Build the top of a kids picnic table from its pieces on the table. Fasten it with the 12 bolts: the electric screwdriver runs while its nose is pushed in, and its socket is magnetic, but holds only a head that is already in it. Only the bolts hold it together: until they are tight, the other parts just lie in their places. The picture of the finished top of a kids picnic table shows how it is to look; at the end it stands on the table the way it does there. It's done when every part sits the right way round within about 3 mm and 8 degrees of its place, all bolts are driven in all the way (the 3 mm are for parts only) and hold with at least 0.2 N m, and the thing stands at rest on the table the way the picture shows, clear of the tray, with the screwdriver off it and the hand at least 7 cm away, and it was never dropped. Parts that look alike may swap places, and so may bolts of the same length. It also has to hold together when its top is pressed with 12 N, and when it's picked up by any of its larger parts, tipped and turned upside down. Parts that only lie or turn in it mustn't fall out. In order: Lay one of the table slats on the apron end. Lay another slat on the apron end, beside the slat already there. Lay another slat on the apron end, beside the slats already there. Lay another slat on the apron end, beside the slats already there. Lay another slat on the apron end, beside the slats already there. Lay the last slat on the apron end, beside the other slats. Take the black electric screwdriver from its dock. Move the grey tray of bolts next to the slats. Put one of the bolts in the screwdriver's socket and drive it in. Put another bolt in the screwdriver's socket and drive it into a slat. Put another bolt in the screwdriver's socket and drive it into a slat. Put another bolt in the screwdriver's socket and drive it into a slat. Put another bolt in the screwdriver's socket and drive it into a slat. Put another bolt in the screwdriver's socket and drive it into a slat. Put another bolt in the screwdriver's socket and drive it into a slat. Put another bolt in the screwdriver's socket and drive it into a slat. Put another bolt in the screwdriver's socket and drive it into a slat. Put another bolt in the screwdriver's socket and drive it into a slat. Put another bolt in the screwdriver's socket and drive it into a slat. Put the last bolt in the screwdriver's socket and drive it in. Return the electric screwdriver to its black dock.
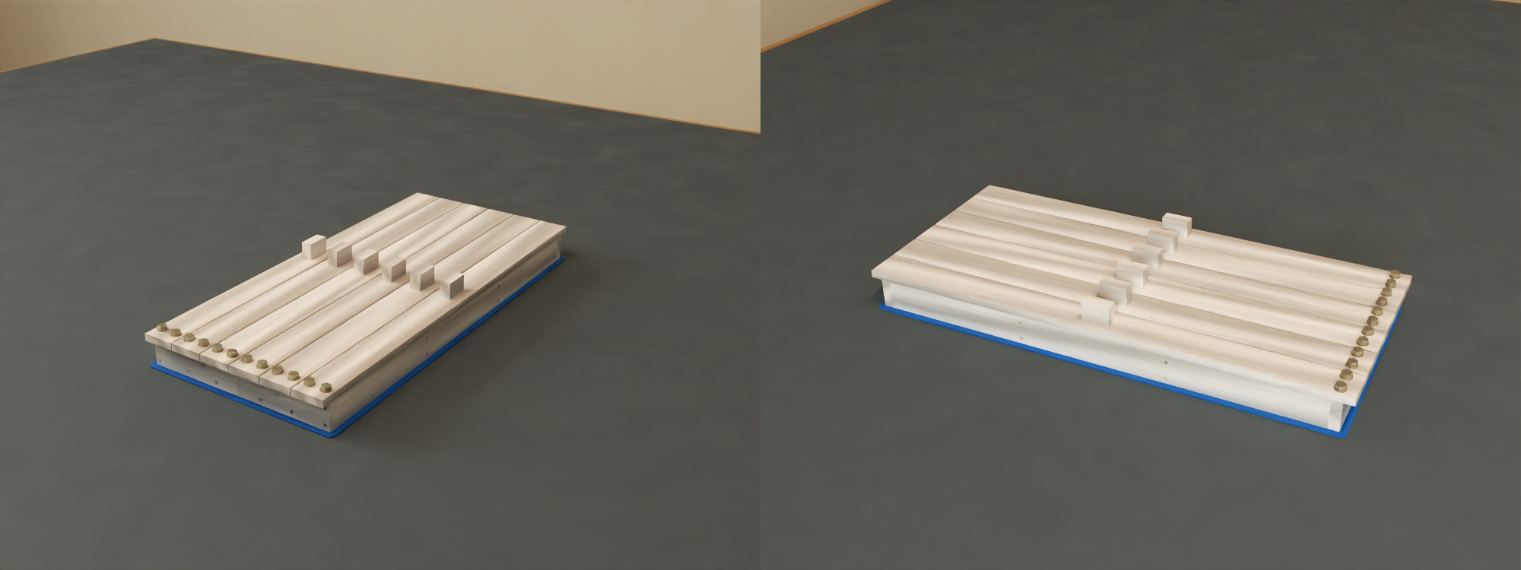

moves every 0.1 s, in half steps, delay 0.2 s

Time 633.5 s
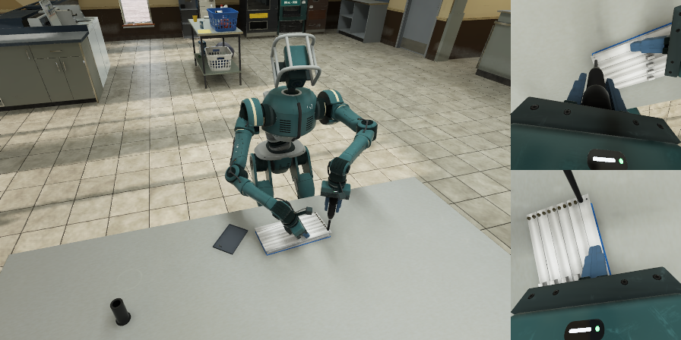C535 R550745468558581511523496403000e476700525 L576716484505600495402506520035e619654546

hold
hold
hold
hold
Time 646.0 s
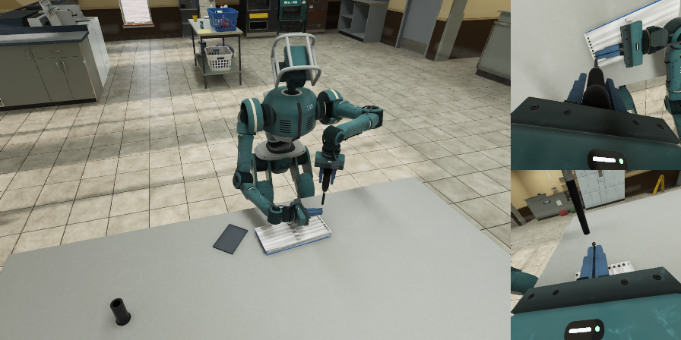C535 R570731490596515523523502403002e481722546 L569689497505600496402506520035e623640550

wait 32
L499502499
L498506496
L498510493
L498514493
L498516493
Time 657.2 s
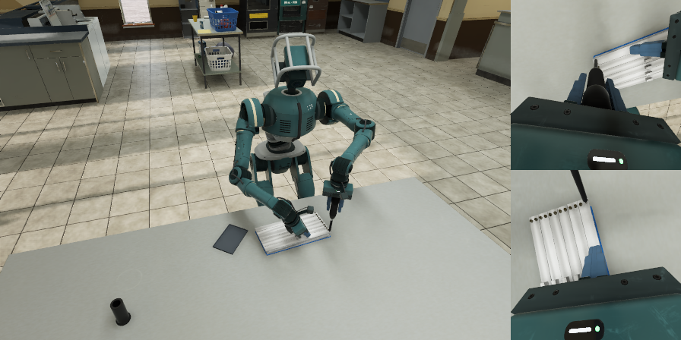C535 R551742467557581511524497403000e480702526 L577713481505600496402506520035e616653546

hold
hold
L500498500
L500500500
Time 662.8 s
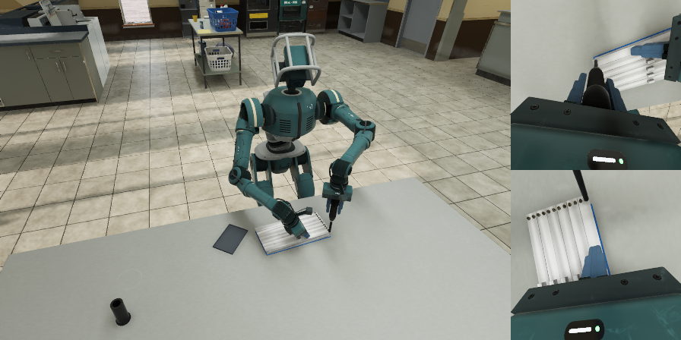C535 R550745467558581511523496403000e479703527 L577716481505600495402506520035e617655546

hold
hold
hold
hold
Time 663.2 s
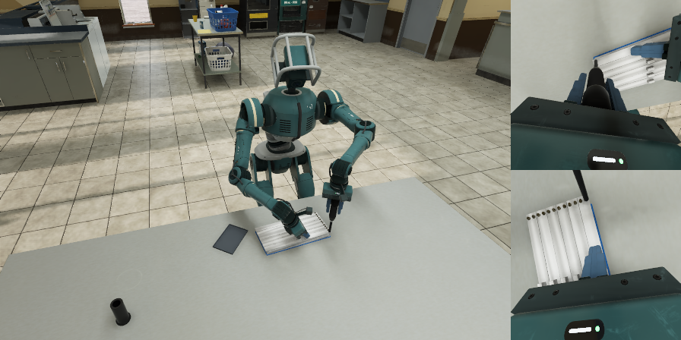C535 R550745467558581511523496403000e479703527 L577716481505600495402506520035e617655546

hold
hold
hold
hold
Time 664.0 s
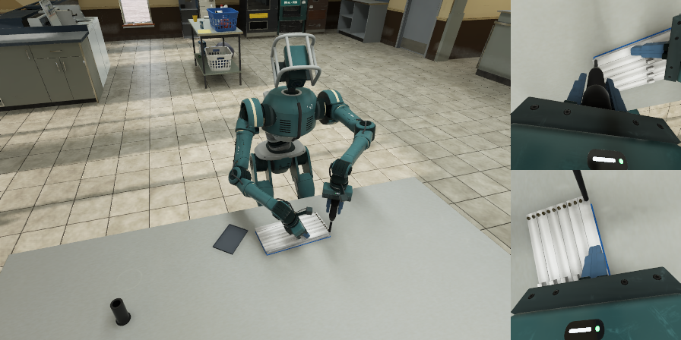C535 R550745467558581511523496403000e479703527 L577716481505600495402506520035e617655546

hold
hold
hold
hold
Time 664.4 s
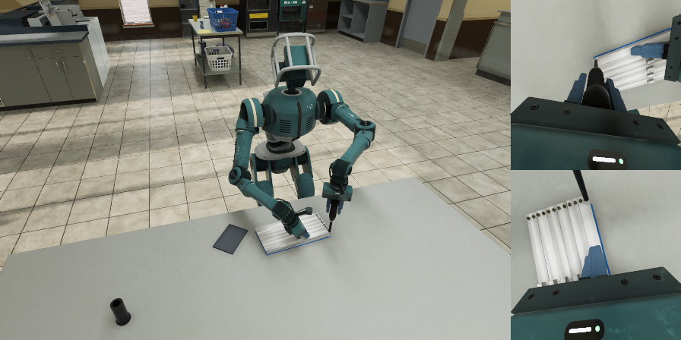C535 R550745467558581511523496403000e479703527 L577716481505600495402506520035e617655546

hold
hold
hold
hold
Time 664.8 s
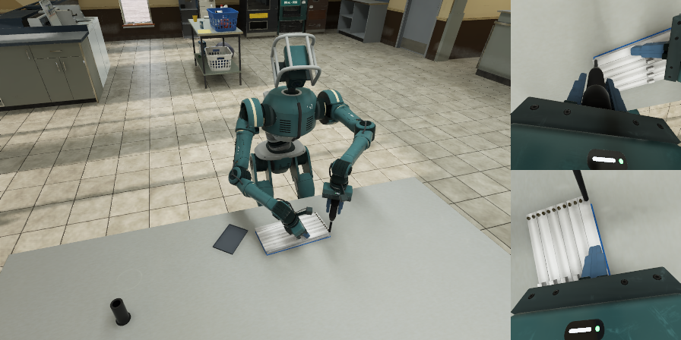C535 R550745467558581511523496403000e479703527 L577716481505600495402506520035e617655546

hold
hold
hold
hold
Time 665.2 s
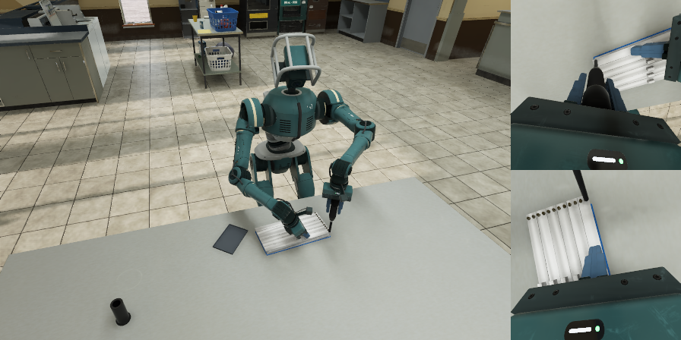C535 R550745467558581511523496403000e479703527 L577716481505600495402506520035e617655546

hold
hold
hold
hold
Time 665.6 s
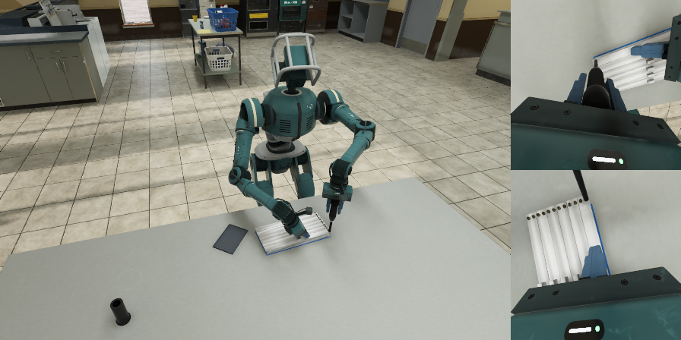C535 R550745467558581511523496403000e479703527 L577716481505600495402506520035e617655546

hold
hold
hold
L499510501
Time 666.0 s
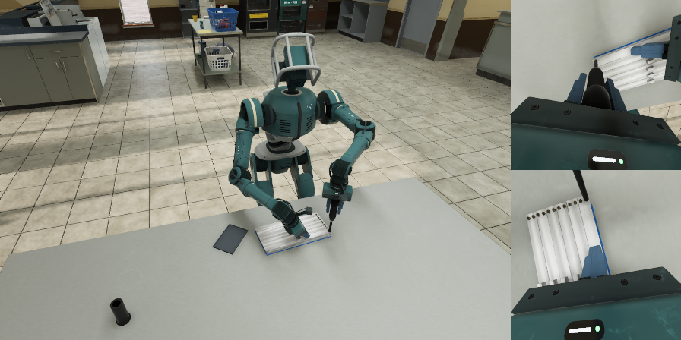C535 R550745467558581511523496403000e479703527 L577716481505600495402506520035e617655546

L499506501
L500502500
L500496500
L500486500
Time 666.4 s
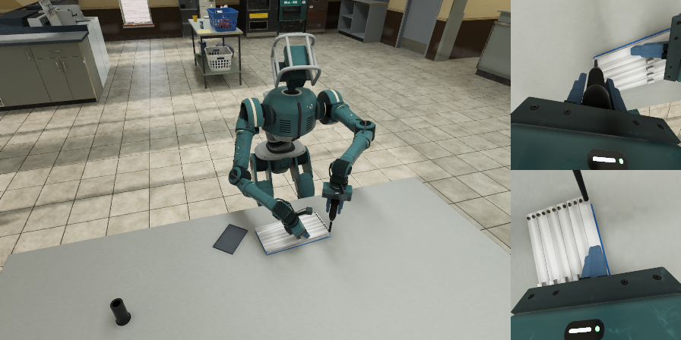C535 R550745467558581511523496403000e479703527 L577715481505600495402506520035e617655546

R499508501 L500476500
R499500501 L504464501
R496490502 L513464504500496500500
R494474503500500503500 L530468512500492500500
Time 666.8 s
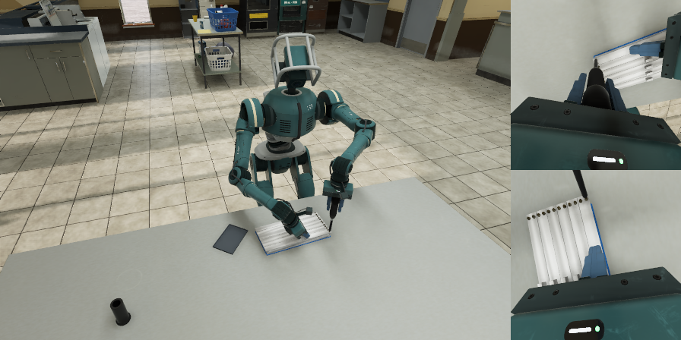C535 R550745467558581511524497403000e479703527 L577712482505600496402506520035e617653546

R490460505 L547472523500488500500
R476454511497498506500e479494499 L567478531500482500500
R459450517495498511500 L580484537501478501500e580482537
R441446524493496516500 L587484542501476501500
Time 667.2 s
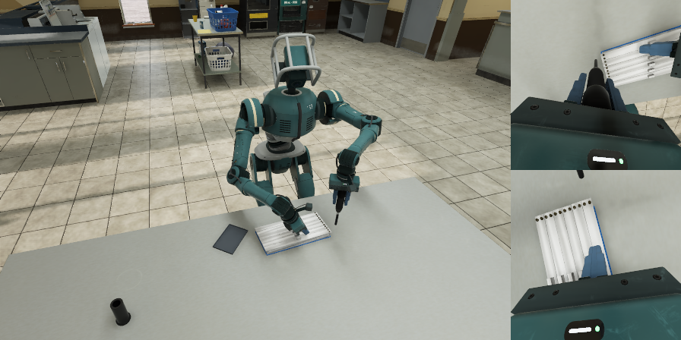C535 R549739468556582511524497403000e477702526 L585706485506600496401506513035e623650548

R427444527492494517500 L589484543500476500500
R419444530492494520500 L589484543500476500500
R417444532492494520500 L590484541500476500500
R417442532492494520500e432458502 L590484541500474500500
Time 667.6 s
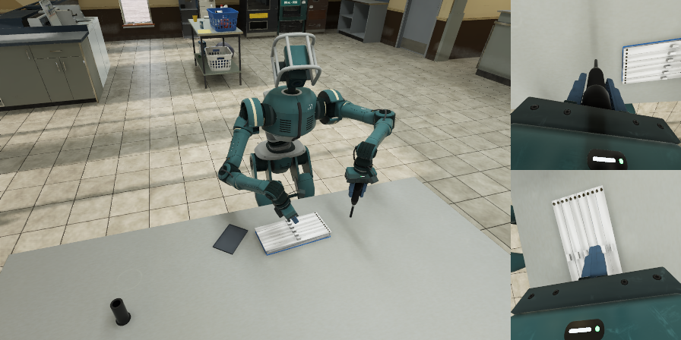C535 R535726473546589507527494404000e467699527 L603703493506600497400506496035e640647557

R417442532492492520500e425436501 L592486543501474499500
R417442532493492521500e425426503 L590486541501476499500
R419440533493492521500e430420510 L590486541500476500500
R417442532493494521500e435424516 L590488544500476500500
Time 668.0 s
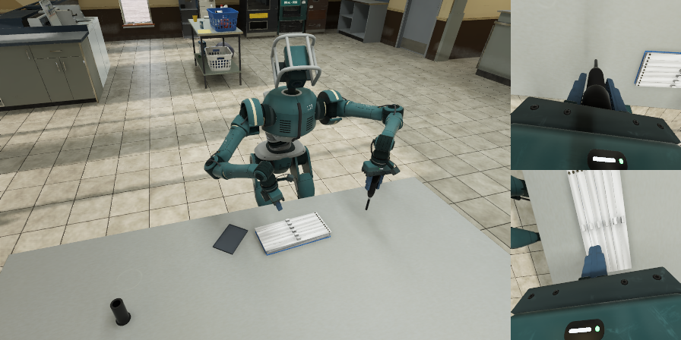C535 R518713479532595503532492406000e453690527 L623700502507600498403506477035e654646569

R417442532493494521500e440426523 L590486544500476500500
R417442532495492520500e447432527 L589486543503476500500
R417440532495492520500e451436531 L589484543501476499500
R424446530495494520500e460444531 L589486543500476500500
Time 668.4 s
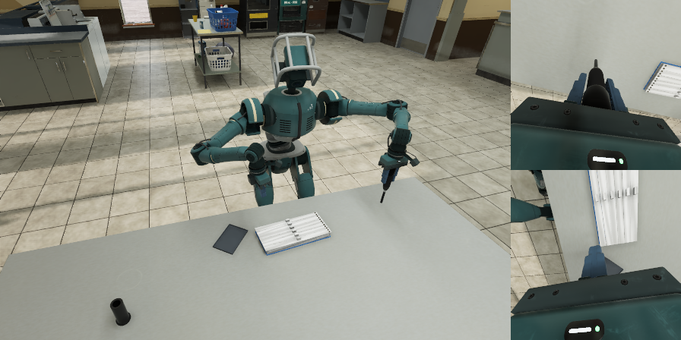C535 R501700486517599499538492408000e439674531 L642697511507600499408506461035e664646582

R434454526495496517500 L590484541500476500500
R452466518497496511500e478472520 L592484540500476500500
R471480511500498508500 L590486541500476500500e515506545
R487488505 L589486543500476500500
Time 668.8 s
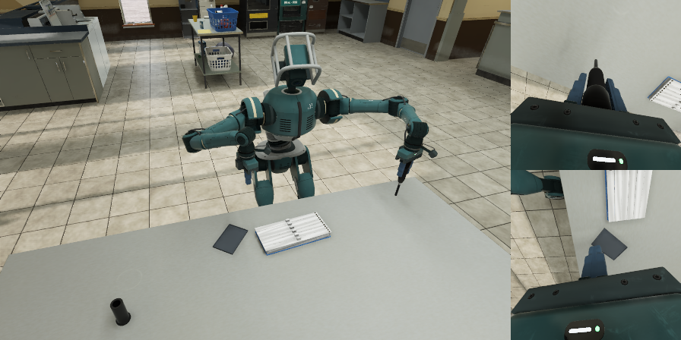C535 R486689492504600495542493410000e429663537 L661694520506600501417506445035e669645594

L590484541500476500500
L587488542501476499500
L587484542501474499500
L587484542499474499500
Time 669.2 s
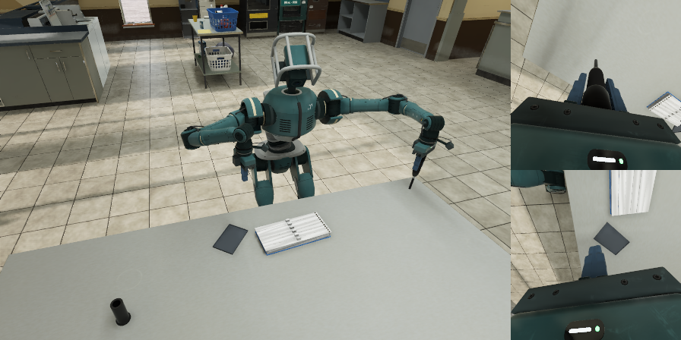C535 R484687493501600495543495410000e428660539 L680692529506600502428505431035e672647603

L590482541499476499500
L590484541500476500500
L589484540501476499500
L580486537501478499500
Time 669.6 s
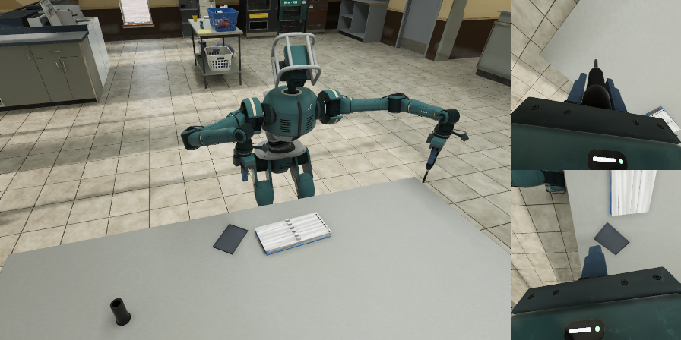C535 R484687493501600495543495410000e428660539 L699688538506600502442505419035e673647608

L569488532500482500500
L549492524499488499500
L530494515500492497500
L514496505
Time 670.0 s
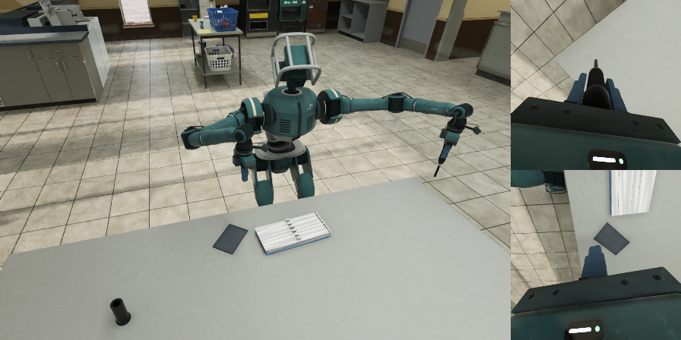C535 R484687493501600495543495410000e428660539 L715686546505600504455505411035e673646606

hold
hold
hold
hold
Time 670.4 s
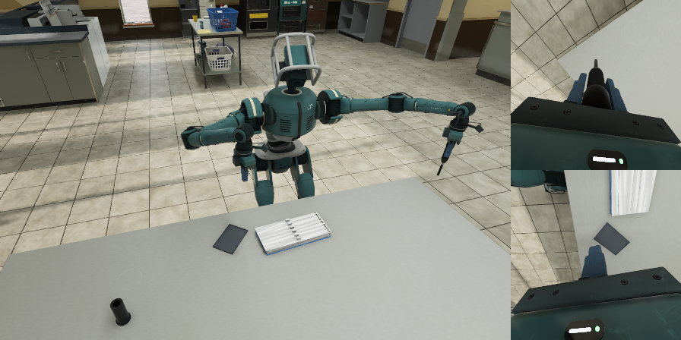C535 R484687493501600495543495410000e428660539 L718686547506600504457506410035e673646606

hold
B500497497
B501492490
B501486481
R496502499 B502481474
B502476467
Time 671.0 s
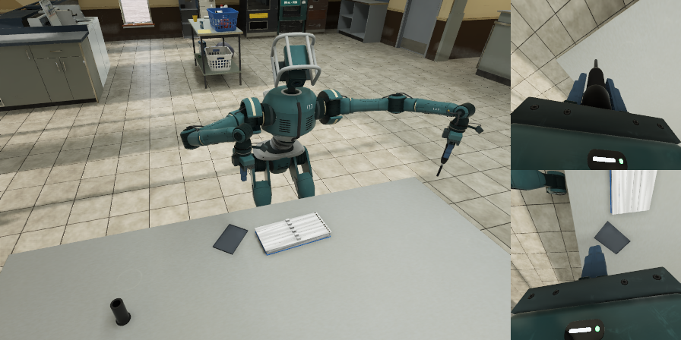C535 R482687493501600495542495409000e426660540 L716686545506600504456506411035e671646604

B503471462
B502467457
B502465454
L499496501 B502464451
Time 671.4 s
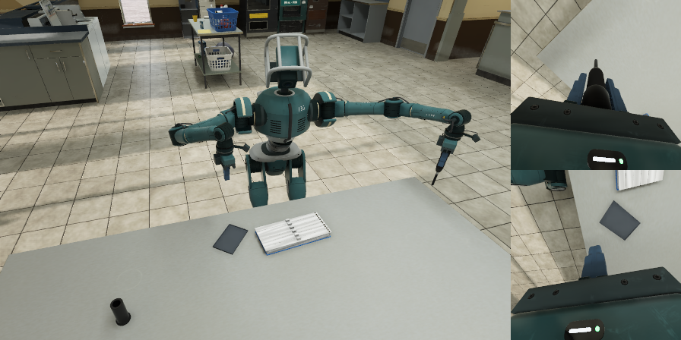C535 R461687496501600495533495406000e410660547 L700686525506600503447506415035e660646588

B503463450
B503464451
B503465454
B502468457
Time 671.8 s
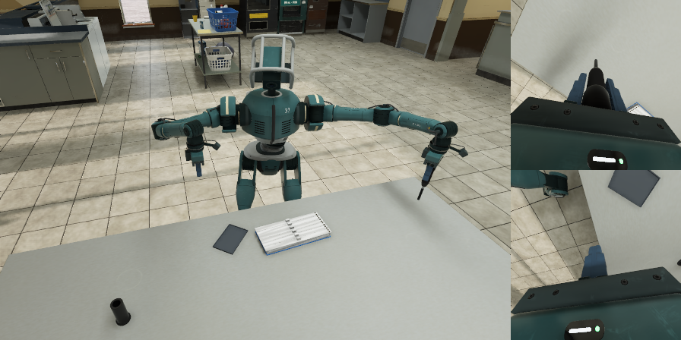C535 R430687503500600495520495402000e387660561 L671686498506600502436506423035e641646566

B502472461
B502476467
B502480474
B501486481
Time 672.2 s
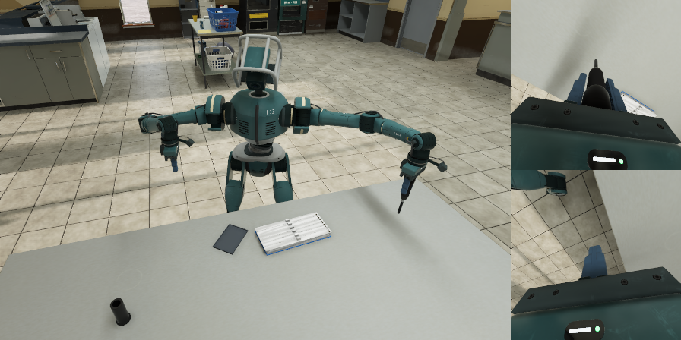C535 R403687513500600495507495400000e368660577 L641686478507600502427506432035e620646549

B501492489
B501496495
B504495492
B508489481
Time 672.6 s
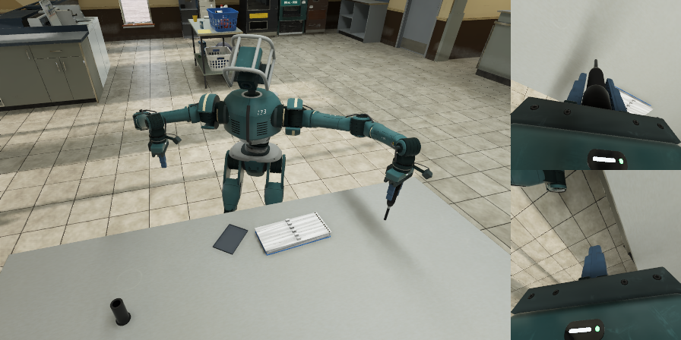C535 R391687519500600495501495400000e360660585 L626686470507600501423506437035e610646542

B514482469
B518475459
B521470451
B523466445
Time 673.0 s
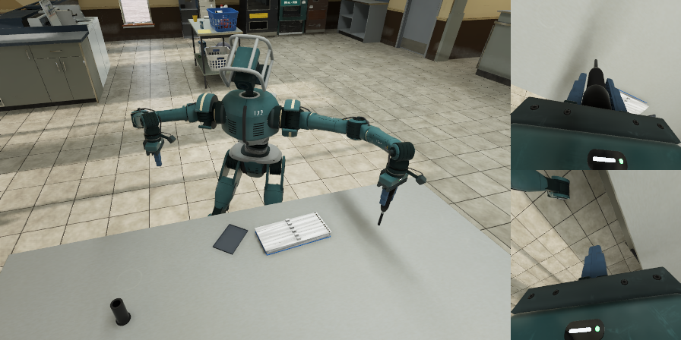C535 R383687522499600495496495400000e354660589 L615686461506600501420506441035e602646534

B525464441
B525463440
B525464441
B523466445
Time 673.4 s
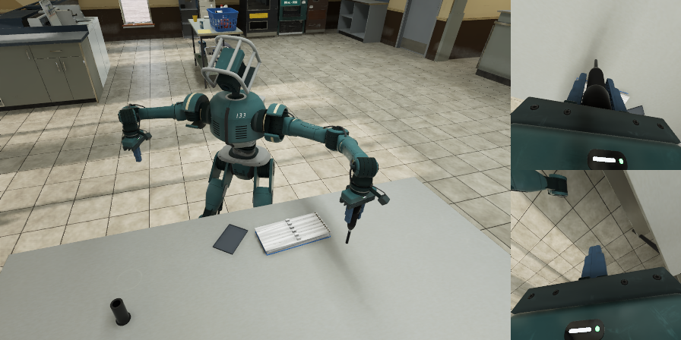C535 R355687534498600495480495402000e338660604 L575686436507600500411506454035e574646511

B521470451
B517475459
B513481468
B509488479
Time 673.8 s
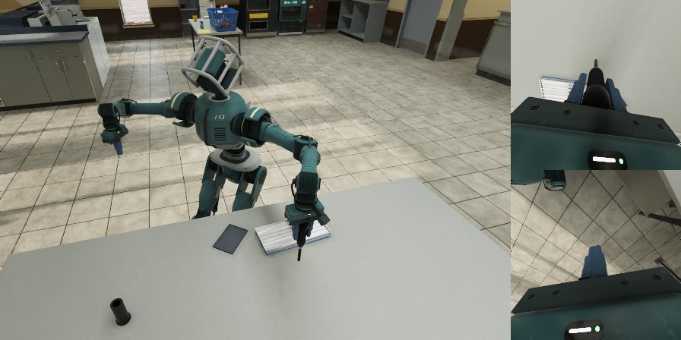C535 R328687550498600496465495407000e323660623 L529686418507600499405506469035e540646492

B505495490
B506498491
B514495480
B526489463
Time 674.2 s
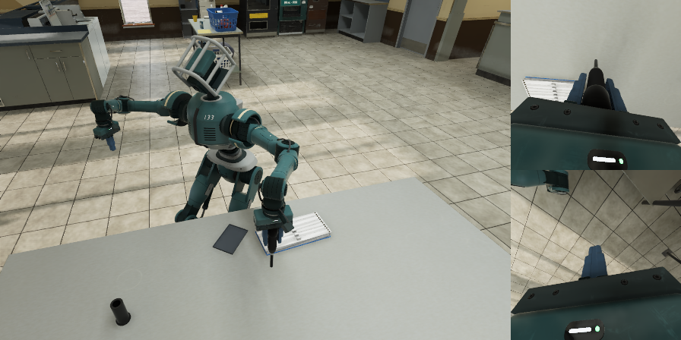C535 R318687558497600496458495409000e318660631 L510686413507600498403506476035e526646485

B536484448
B543480437
B548478431
B549477429
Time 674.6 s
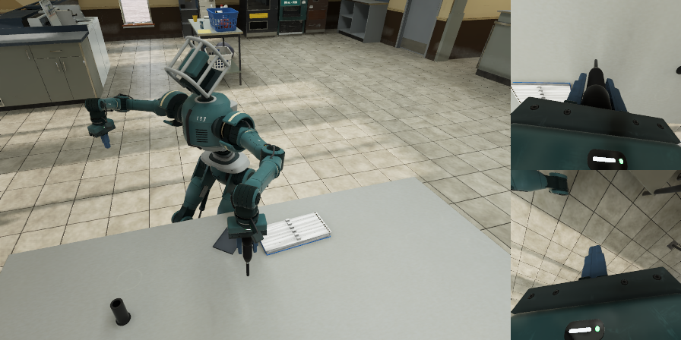C535 R307687565497600496450495414000e313660638 L484686402506600497401506485035e507646473

R499502501500498500500 B548478431
B543480436
B536484447
B527488460
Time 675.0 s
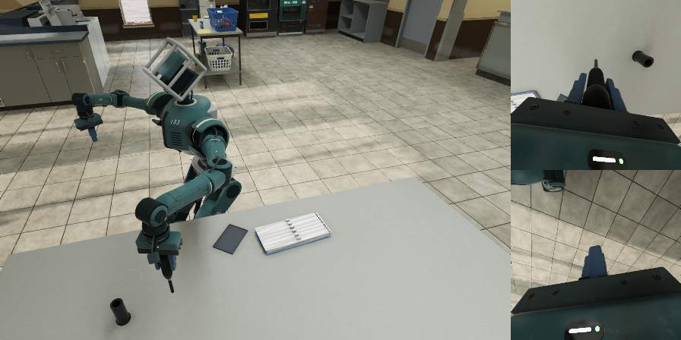C535 R284687584496600497433495425000e305660654 L424686388506600496400506506035e460646453

B517493475
hold
hold
hold
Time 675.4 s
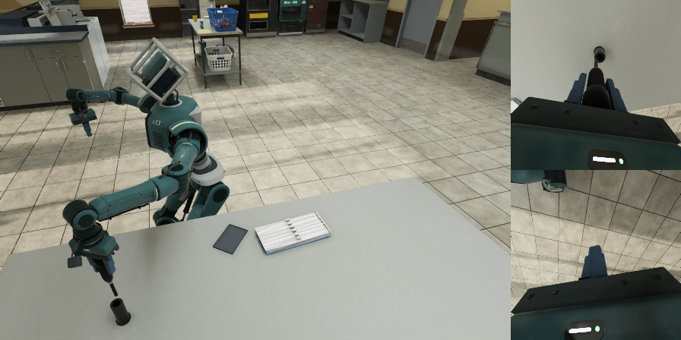C535 R272687598496600497425495434000e302660664 L386686386506600495402507518035e431646445

hold
hold
hold
hold
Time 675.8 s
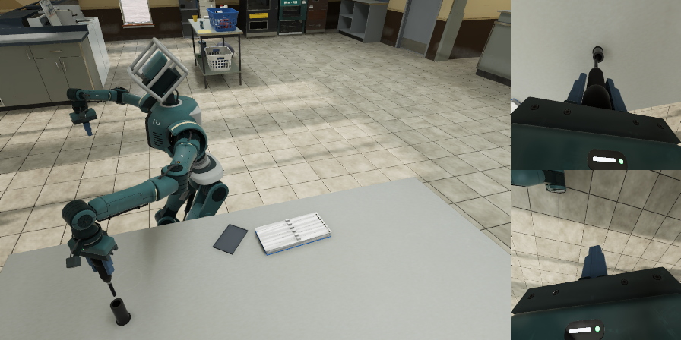C535 R273687598496600497425495434000e303660664 L387686386505600495402506518035e431646445

hold
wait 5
L500502500
L500508500
L499512501
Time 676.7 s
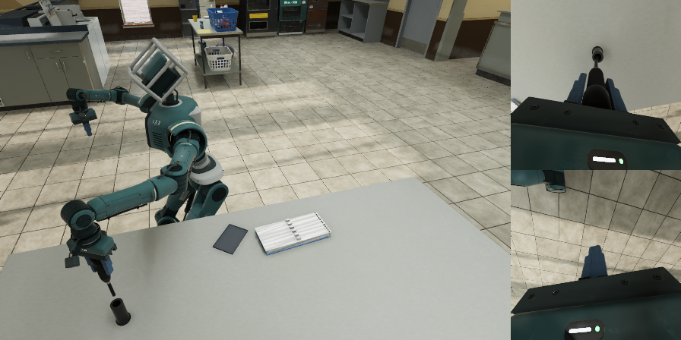C535 R273687598496600497425495434000e303660664 L386686386505600495402506518035e431646445

L497514500
L497514500
L500514500
hold
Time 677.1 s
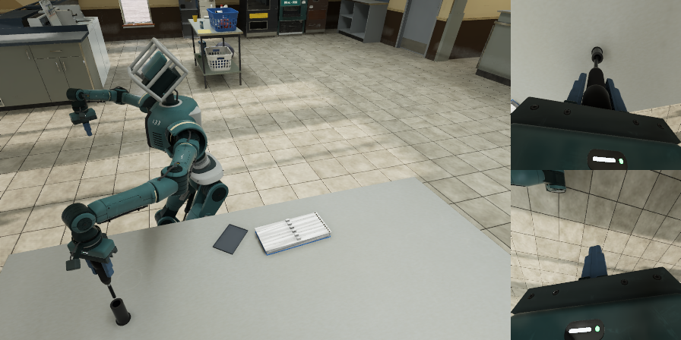C535 R273687598496600497425495434000e303660664 L386689386505600495402506518035e431647445

L500500500
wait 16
L500500500
L499506501
L497514503
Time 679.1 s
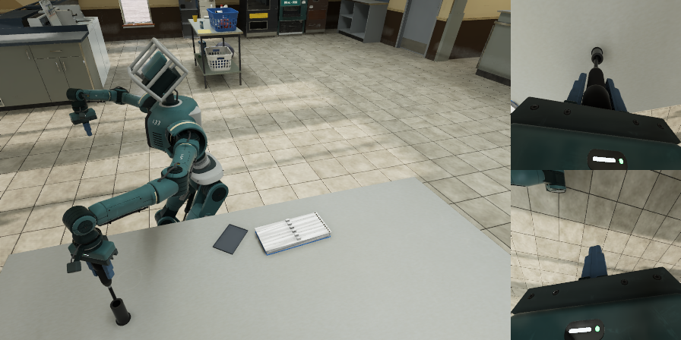C535 R273687598496600497425495434000e303660664 L386691386505600495402506518035e431648445

L497528503
L497540503
L497552500
L497558500
